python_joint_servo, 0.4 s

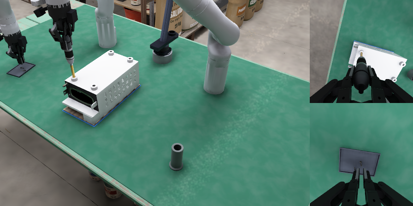R joints -13 38 11 104 -12 39 -36, 484 -486 59, 0 1 -100, -92 -38 0, 8. L joints 29 46 -39 45 27 95 15, 505 -67 301, 0 0 -100, -94 -34 0, 29. Camera 1078 749 826, -61 -45 -65, -60 80 1
right.servo_j([-0.225, 0.671, 0.200, 1.821, -0.206, 0.673, -0.635])
right.gripper.move(0.008)
left.servo_j([0.498, 0.811, -0.675, 0.782, 0.476, 1.658, 0.265])
left.gripper.move(0.029)

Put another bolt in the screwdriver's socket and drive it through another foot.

right.gripper.move(0.009)
left.servo_j([0.498, 0.815, -0.673, 0.793, 0.479, 1.649, 0.262])
left.gripper.move(0.000)
